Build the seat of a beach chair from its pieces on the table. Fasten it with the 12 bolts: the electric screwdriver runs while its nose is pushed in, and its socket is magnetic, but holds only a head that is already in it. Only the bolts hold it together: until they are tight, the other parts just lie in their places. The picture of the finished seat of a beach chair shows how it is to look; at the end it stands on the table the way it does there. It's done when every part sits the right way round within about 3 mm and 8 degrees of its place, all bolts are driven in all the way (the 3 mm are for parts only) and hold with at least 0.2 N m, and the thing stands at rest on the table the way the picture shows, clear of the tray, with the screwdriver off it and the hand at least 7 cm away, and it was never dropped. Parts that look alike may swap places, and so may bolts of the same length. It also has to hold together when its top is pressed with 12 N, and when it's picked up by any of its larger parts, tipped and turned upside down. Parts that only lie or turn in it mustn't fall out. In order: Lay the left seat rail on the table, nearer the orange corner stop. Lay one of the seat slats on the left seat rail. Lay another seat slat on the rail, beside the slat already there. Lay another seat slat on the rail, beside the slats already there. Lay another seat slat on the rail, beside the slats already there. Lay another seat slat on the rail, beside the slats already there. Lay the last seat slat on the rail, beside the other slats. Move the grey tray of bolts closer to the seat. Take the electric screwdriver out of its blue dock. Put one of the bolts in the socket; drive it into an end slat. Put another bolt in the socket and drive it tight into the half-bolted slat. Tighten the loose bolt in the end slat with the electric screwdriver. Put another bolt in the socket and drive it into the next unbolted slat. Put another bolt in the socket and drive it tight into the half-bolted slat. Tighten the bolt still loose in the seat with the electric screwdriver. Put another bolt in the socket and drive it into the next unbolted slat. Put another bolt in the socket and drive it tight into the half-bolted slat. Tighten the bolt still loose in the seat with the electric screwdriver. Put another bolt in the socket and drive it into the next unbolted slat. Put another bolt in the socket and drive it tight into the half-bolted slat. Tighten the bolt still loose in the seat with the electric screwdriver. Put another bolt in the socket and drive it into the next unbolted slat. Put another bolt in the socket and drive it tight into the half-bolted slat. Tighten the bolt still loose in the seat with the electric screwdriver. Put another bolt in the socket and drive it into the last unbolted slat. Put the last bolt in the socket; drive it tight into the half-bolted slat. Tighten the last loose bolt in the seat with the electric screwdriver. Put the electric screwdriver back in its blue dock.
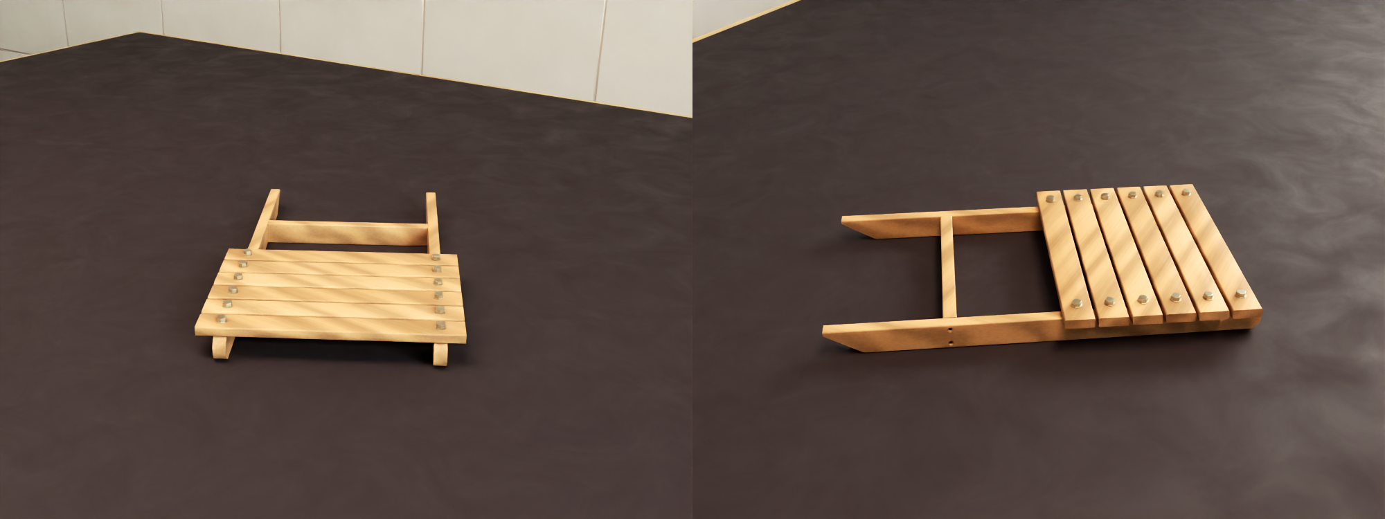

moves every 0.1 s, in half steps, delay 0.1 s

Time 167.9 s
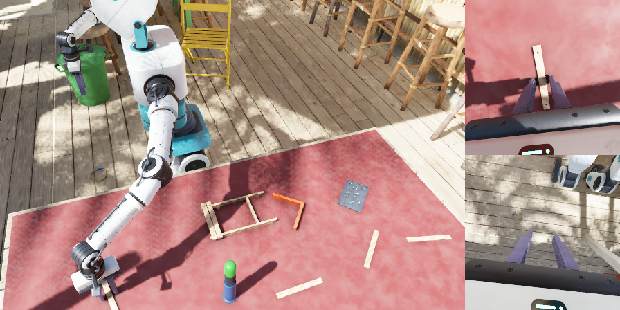C546 R322755606499600500530500405049e347685678 L400791373500600501416500446034e442701431

L500508500500500500500
hold
hold
hold
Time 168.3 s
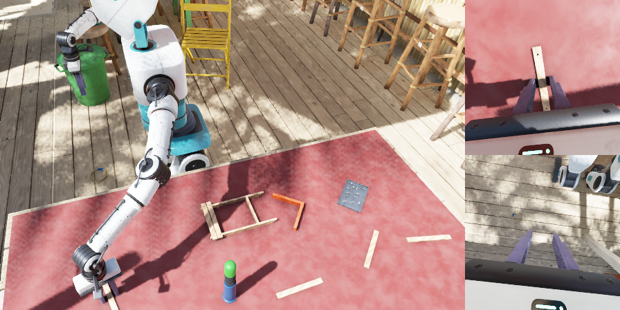C546 R322755606499600500530500405049e347685678 L400793373500600501416500446034e441701431

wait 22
L500498500
hold
hold
hold
hold
hold
L500500500500500500466
hold
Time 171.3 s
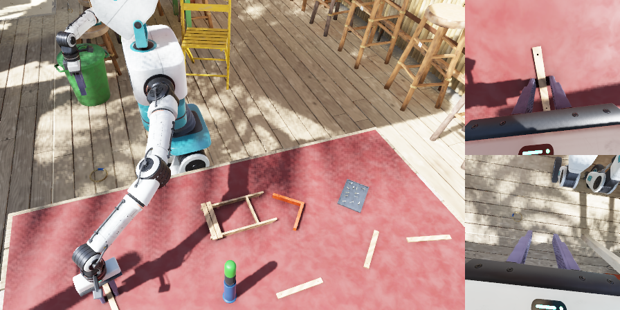C546 R322755606499600500530500405049e347685678 L400793373500600501416500446034e441701431

hold
hold
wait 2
L500494500
L500484500
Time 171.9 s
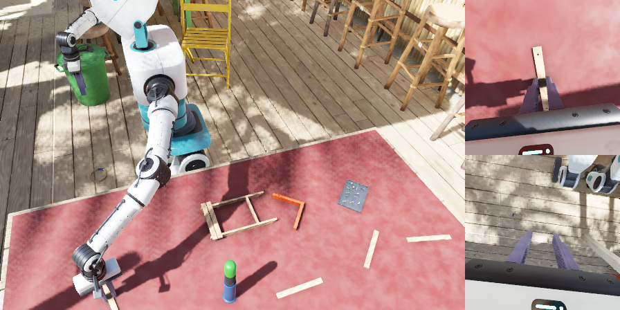C546 R322755606499600500530500405049e347685678 L400793373499600501416500446017e441701431

L499470503
L498456508500498500500
L495450521500492500500
L488454541502484499500
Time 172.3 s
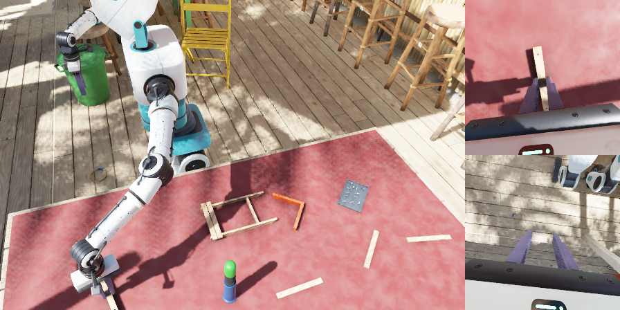C546 R322755606499600500530500405049e347685678 L400786374499600500416500446017e444699431

L481462561502476499500
L475470580501470502500
L474474590501468502500
L474476594502466499500
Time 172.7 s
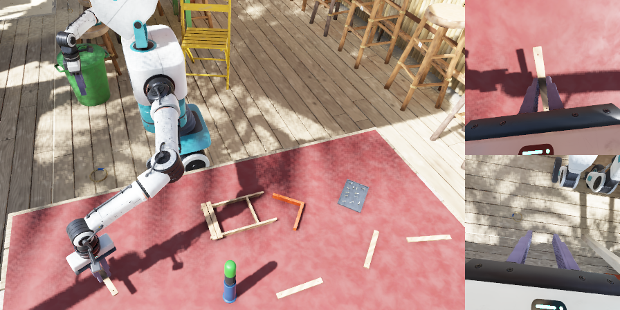C546 R322755606499600500530500405049e347685678 L395777386499600500427499432017e454694432

L472478593504466498500
L469478593503466501500
L471478592503464501500
L471476592502464499500
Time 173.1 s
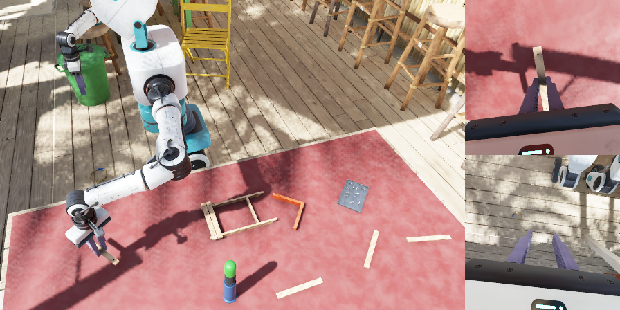C546 R322755606499600500530501405049e347685678 L389772407499600499446499416017e459692433

L469476593502466499500
L471476592503466501500
L472476591503466501500
L472478593502466499500
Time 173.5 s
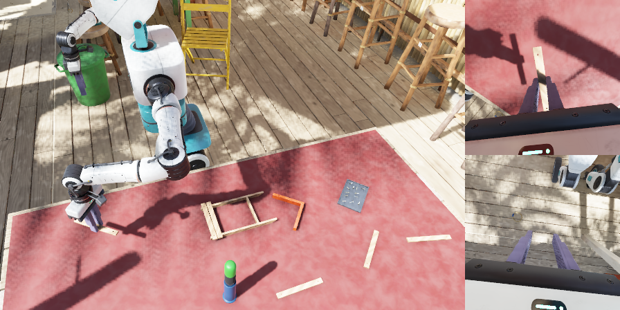C546 R322755606499600500530501405049e347685678 L382767427499600499471499404017e457692432

L469478593502464499500
L471476592502464499500e453502494
Re500502500 L471474592503466501500
L472476593503466501500e441500496
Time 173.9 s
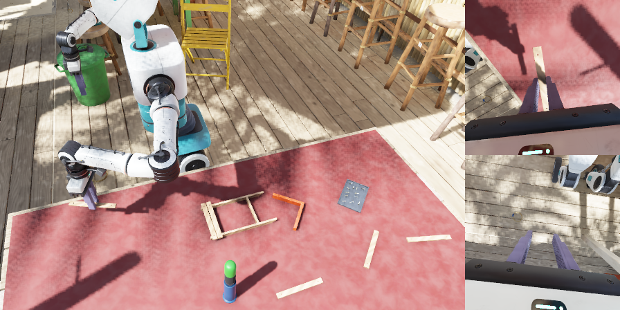C546 R322755606499600500530501405049e347685678 L375761447499600499497499400017e448694431

L472478591502466499500
L473476583502468499500
L480482571502472499500
L484488550500480500500
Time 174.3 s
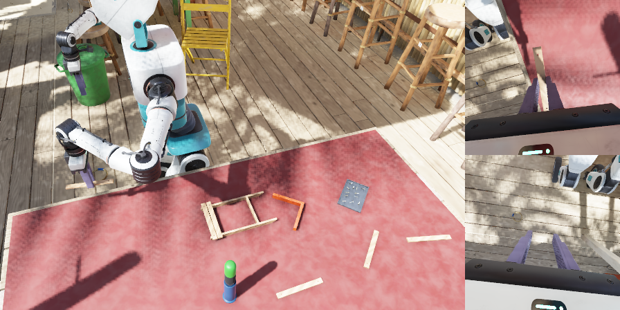C546 R322755606499600500530501405049e347685678 L369756467500600499522499402017e434694430

L492494527501488502500
L497496511
hold
hold
